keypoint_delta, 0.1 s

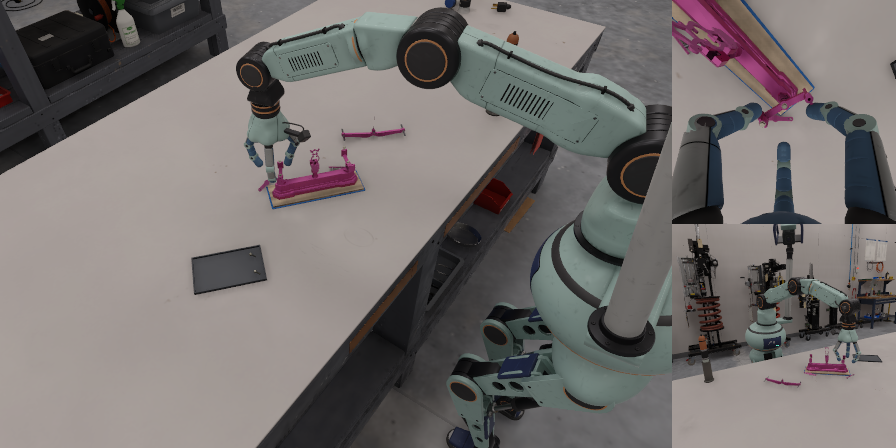R -149 753 897, 0 100 0, -84 0 -55, 58, tips 0 -37 147, 32 19 146, -32 18 147. Base. Camera 836, 0 73 69, 100 1 0

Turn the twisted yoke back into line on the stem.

R499501499494499502506499499t500500500i500500500m500500499
